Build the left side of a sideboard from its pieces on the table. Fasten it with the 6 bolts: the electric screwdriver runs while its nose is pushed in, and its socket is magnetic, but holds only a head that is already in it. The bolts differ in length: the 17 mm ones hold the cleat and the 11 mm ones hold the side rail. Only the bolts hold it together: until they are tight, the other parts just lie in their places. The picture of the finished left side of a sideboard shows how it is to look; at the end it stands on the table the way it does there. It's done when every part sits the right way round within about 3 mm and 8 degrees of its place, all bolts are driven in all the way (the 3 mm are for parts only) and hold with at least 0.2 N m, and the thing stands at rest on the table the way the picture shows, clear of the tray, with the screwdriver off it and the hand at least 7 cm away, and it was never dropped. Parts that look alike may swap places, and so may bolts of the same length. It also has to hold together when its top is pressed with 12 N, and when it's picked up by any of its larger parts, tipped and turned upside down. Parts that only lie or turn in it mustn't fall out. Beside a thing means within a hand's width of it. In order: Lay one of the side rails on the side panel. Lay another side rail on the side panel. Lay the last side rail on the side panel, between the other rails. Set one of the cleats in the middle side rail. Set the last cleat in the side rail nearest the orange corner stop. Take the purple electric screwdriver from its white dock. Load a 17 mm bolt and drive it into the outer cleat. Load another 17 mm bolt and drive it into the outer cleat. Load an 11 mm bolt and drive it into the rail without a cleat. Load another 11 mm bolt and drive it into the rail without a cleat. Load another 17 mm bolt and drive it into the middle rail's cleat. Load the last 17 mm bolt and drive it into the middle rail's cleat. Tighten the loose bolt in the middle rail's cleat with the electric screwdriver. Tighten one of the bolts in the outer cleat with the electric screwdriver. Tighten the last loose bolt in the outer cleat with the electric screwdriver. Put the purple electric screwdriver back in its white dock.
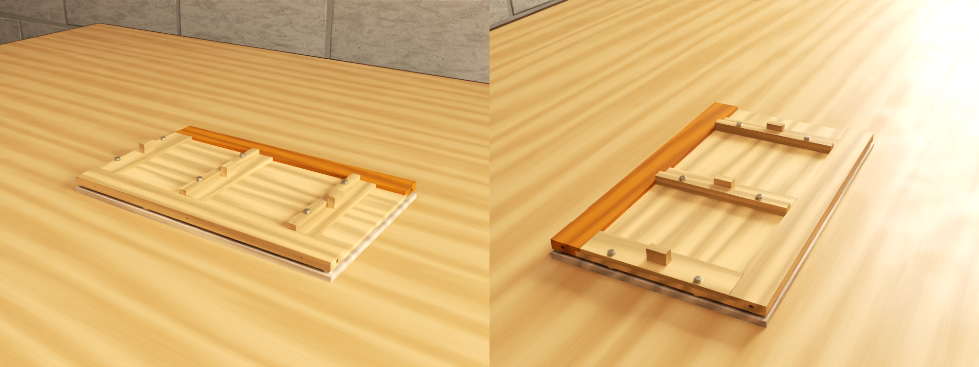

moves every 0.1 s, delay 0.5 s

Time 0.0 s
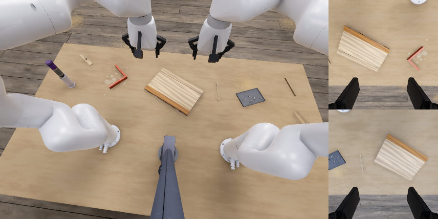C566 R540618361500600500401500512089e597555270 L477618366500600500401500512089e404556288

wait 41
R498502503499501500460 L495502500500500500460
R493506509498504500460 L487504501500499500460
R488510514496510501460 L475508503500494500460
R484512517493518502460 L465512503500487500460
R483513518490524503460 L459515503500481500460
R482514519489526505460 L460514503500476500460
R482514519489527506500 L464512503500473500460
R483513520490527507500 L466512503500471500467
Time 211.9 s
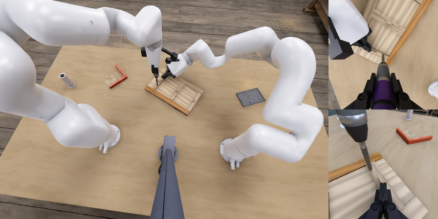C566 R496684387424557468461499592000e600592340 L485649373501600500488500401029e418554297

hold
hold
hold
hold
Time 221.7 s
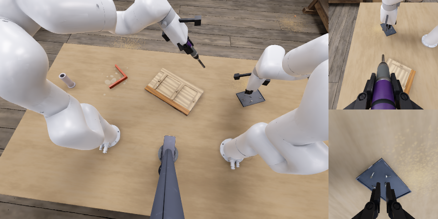C566 R622681357512599494542501591011e584554286 L529621380565576492488500401029e425554304

L537497502
L531502502
R500500500 L521506501
L513508500
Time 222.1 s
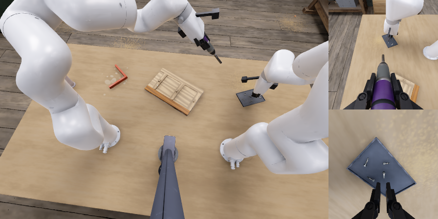C566 R629685355513599493544500590011e590555288 L547616382569571491488500401029e436556308

L507506500
L504504500
hold
hold
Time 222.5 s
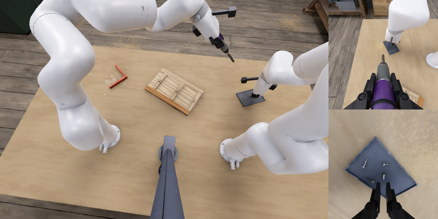C566 R629685355513599494544500590011e591555288 L560617382570571491488500401029e445560312

L500499500
hold
hold
hold
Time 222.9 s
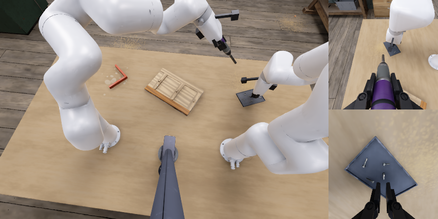C566 R629686355513599493544500590011e591555288 L562619382570571491488500401029e447561312

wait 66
R500501500
R501505500500499500500
R501510500500498500500
R501511500
R500509500
R501506501e504502505
R501504501
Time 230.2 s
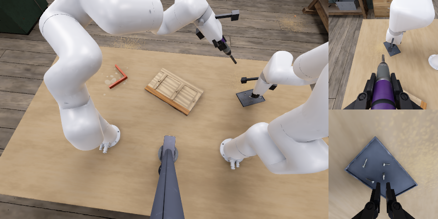C566 R630687355513599494543500590011e592555289 L562619382570571492488500401029e447561312

hold
hold
hold
R499500499500500500497
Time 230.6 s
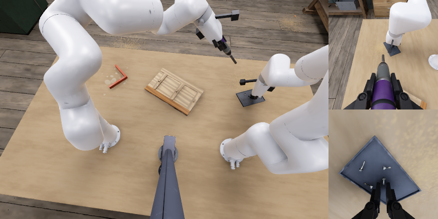C566 R630690355513599494542500591011e596556291 L562619382570571492488500401029e447561312

R500500499500500500505
R500500500
hold
hold
R500502500
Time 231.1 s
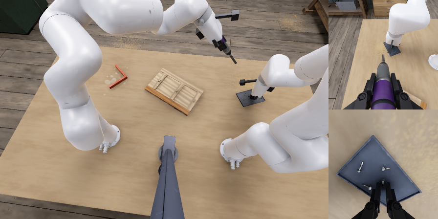C566 R630691355513599494542500591011e596556291 L562619382570571491488500401029e447561312

hold
hold
hold
hold
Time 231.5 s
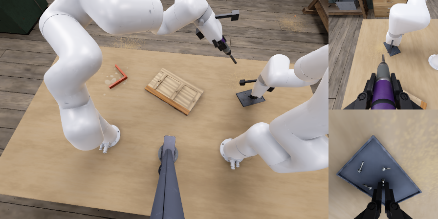C566 R630691355513599494542500591006e596556291 L562619382570571491488500401029e447561312

hold
hold
hold
R499501500
R499502500
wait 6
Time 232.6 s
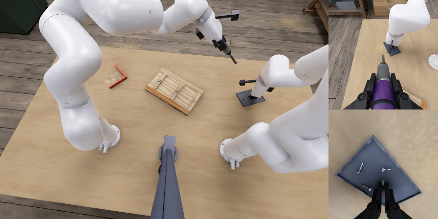C566 R630691355513599494542500591006e597557292 L562619382570571491488500401029e447561312

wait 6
R498500500
hold
R497499501
R497499502
R496499502
R497500502
R498501501
R499502501500500500494
hold
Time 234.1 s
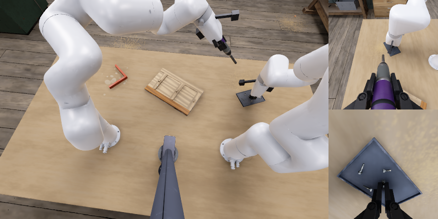C566 R629691356513599494542500591006e596556291 L562619382570571491488500401029e447561312

hold
hold
hold
hold
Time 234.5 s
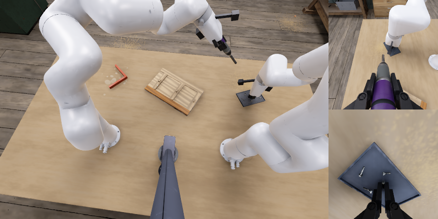C566 R628691356513599494542500591006e596557292 L562619382570571492488500401029e447561312

R500499500
R499492500
R498482502500499500500
R495469507500497500500
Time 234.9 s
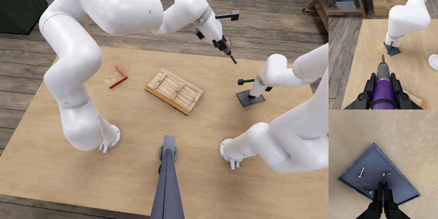C566 R628691356513599494542500591002e597557292 L562619382570571491488500401029e447561312

R490462511500495502500
R485466516502494506500
R483476516504493511500
R483482515505494516500
R485485513506495520500
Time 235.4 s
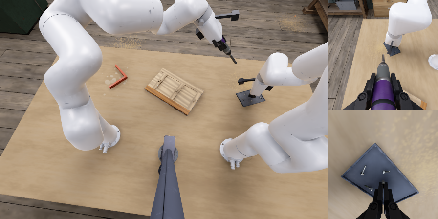C566 R627686357513599494542500591002e590555288 L562619382570571491488500401029e447561312

R485486513507495522500
R485486513507495523500
R485486513506495523500
R486487513506495523500
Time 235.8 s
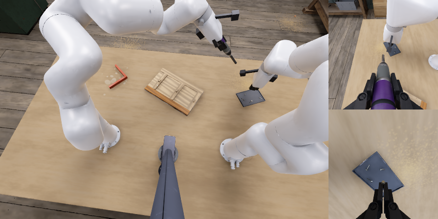C566 R621674363503600499533500594002e582554284 L562619382570571491488500401029e447561312

R486488512505495523500
R486487512505495523500
R486486512504495524500
R485486511504495523500
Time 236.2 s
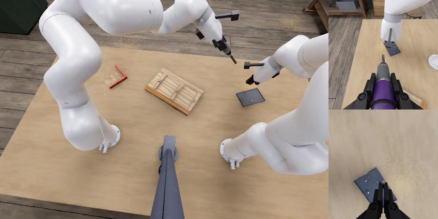C566 R614667368473596507526500597002e586554285 L562619382570571491488500401029e447561312

R485487510503495523500
R485487509503496522500
R487488507502497516500
R489489505501499509500
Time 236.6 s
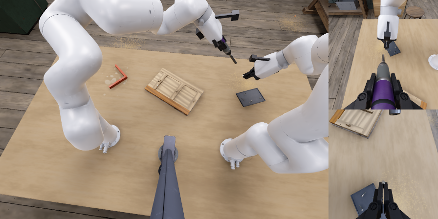C566 R608662373445582511519499598002e595556290 L562619382570571492488500401029e447561312

R491491503
R495495501
hold
R499500499
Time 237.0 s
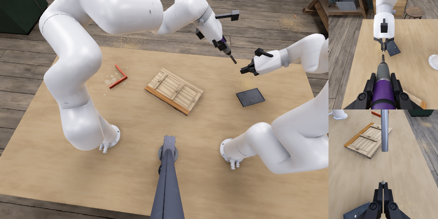C566 R602656377422561510513500599002e606559294 L562619382570571492488500401029e447561312

hold
hold
hold
hold
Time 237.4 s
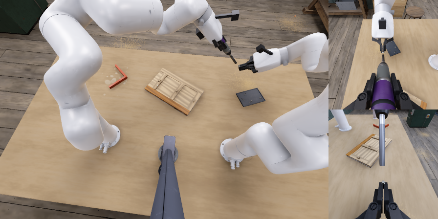C566 R599653378419557510512500599002e606559294 L562619382570571491488500401029e447561312

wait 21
L501501500
L505504500
L509508499
L510509499
L508507499e509504499
L506504500
L505503499
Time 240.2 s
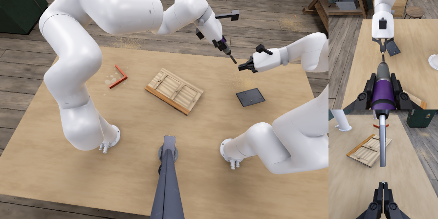C566 R599653378419557510512500599002e606559294 L563619382570571492488500401029e448561313

L503503500
L502502499
R500499500 L502503499
L502503498
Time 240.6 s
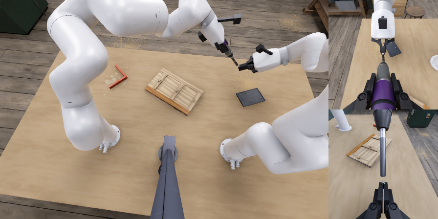C566 R599653378419557510512500599002e606559294 L567623382570571491488500401029e451563313

L502502498
L502501498
hold
R499499500500500498500 L503500499
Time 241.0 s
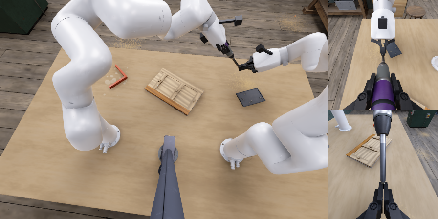C566 R599653378419558510512500599002e606559294 L568624382570571492488500401029e452563313

R499498500499500493500
R499496500499500487500 L502500499
R499496501498499485500
R499496501498499484500
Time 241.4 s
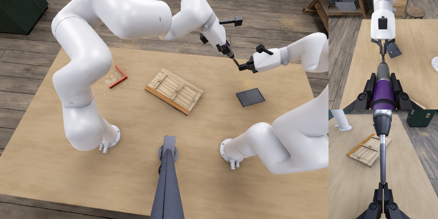C566 R599653378419558510512500599002e606559294 L568623382570571492488500401029e452563313

R499496500498499484500 L502501498
R499495500499500484500
R498497500498500485500
R498496501498500487500
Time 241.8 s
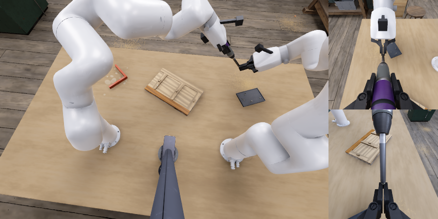C566 R599652378427567510513499599002e598557291 L568623382570571492488500401029e452563313

R498497500499500492500
hold
hold
R498499501
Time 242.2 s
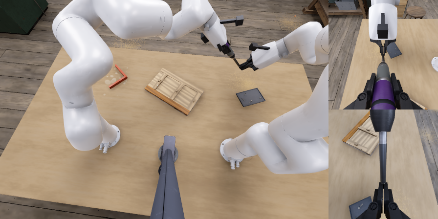C566 R600651378444582507512500599002e589555287 L569623382570571492488500401029e452563313

hold
hold
hold
hold
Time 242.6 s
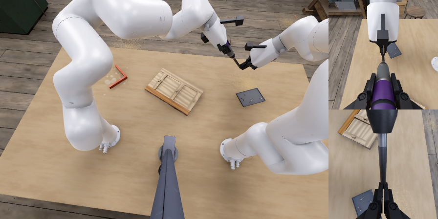C566 R600651378452588506512500599002e585555286 L568623382570571492488500401029e452563313

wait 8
L502502497
L503503497
hold
L503504497
L503504497
hold
L503504497
L503504496
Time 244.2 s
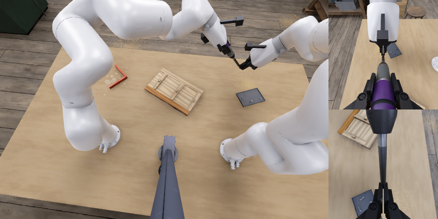C566 R600651378452588506512500599002e585555286 L569623381570571492488500401029e452563313

L504504496
hold
hold
L503504497
hold
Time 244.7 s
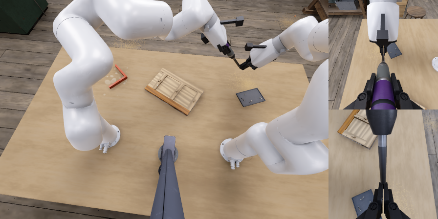C566 R600651378452588506512500599002e585555286 L569624381570571492488500401029e452563313

L503503497
L501500498
L500498498
L499498499
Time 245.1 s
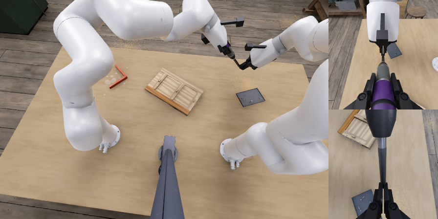C566 R600651378452588506512500599002e585555286 L569624381570571492488501401029e453563313

L499498499
hold
hold
L501499499
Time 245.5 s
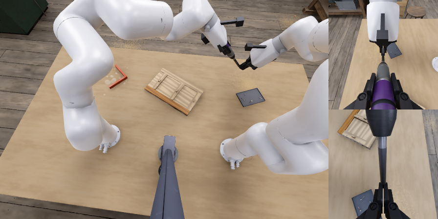C566 R600651378452588506512500599002e585555286 L569624381570571492488500401029e452563313

hold
hold
hold
hold
hold
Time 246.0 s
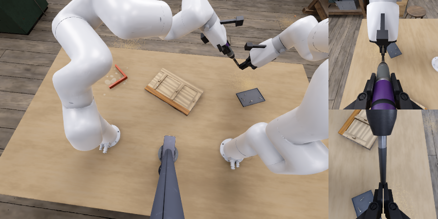C566 R599650378452587506512500599002e585555286 L569623381570571492488501401029e452563313

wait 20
L500500501
L500500502
hold
R499501500500500500514
R499501500500500500505
hold
hold
R501499500 L499498502
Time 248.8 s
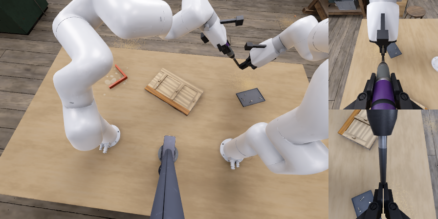C566 R599650378452587506512500599002e585555286 L568623382570571491488500401029e452563313

R505492499 L494493502
R510485498 L486488503
R513486497499505497500 L472486505500499500500
R513494496498512494500e487499490 L460492506500500503500
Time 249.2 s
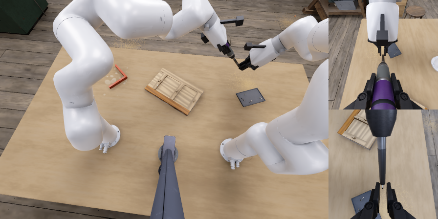C566 R599651378452587506512500599011e585555286 L569623382570571491488500401029e452563313

R510500496498518493500 L455498506501500508500
R510504496498522493500 L455503504502500514500
R507506497497525493500 L456508503502500517500
R506507497497527493500 L458511503501501518500
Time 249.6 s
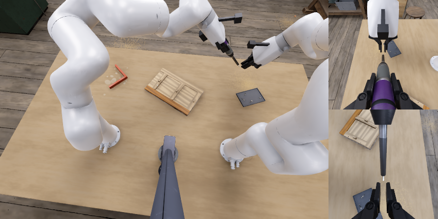C566 R602646377453588507515500599011e583554285 L563620382570571492488500401029e448561312

R505506497496530493500e476504489 L457512505502500519500
R505507496496530494500 L458511505502500519500
R505507497495529494500 L459511505502500518500
R505507497495529495500 L458512505502500518500
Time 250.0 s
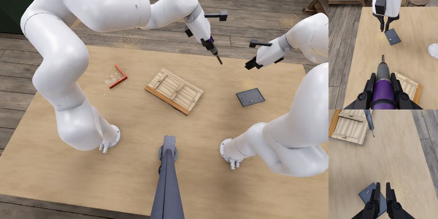C566 R607648376467593516547501588011e575555280 L543622385555583494488500401029e440558310

R504507497494530496500e485504499 L458512505502500519500
R504506496494530496500 L459511504502500519500
R504507496493530497500 L458511504502500518500
R503507497493529498500 L458512504502500515500
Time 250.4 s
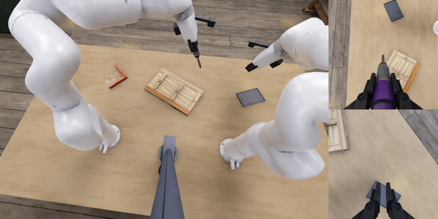C566 R609651375483596520579501561011e566556277 L526627387532595497488500401029e436557309

R504508496493529499500e494502509 L461514505501500510500
R503507497493529499500 L468515504500500505500
R503507497493530500500 L478515502500500502500
R502506498493530500500 L487514501
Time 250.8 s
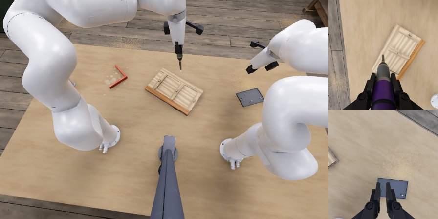C566 R610653374494598517596501528011e560558278 L510631388510600499488500401029e435556308

R503506497493530502500e503500514 L495511500
R503507496493529503500 L499507501
R504508496494529503500 L500505500
R502507498494529503500
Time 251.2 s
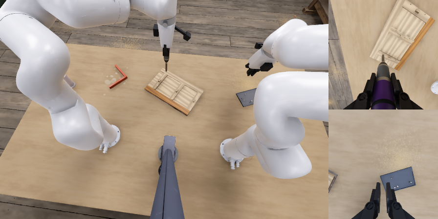C566 R612657372500600507599501486011e558559282 L497637390501600500488500401029e431555308

R502508497494530505500e511499512
R502507497495529505500
R502508497496529506500
R502507498497529506500
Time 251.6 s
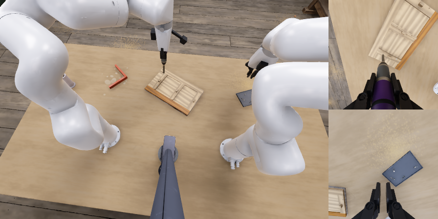C566 R613659371498600498585500447011e560559288 L496641390500600500488500401029e431556308

R502507497497529506500e510499507
R501507497498529507500
R502507498499529507500
R503507498499529507500
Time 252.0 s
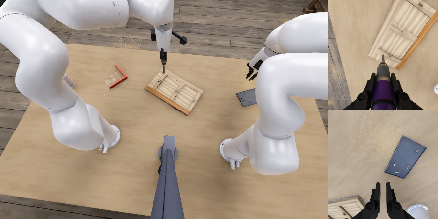C566 R614663369489599493555500416011e564559294 L496641390500600500488500401029e431556308

R502507499500529507500
R503507498501530507500
R503507498501530505500
R504506499501529504500
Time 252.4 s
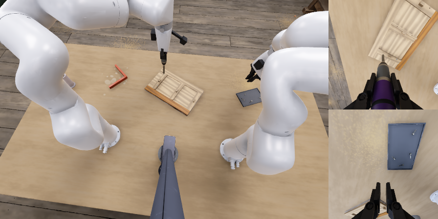C566 R615666368477597497515500401011e567559296 L496641390500600500488500401029e431556308

R502507498501530503500
R503507498501530501500
R503507498501529500500
R504508497501530500500e479507497
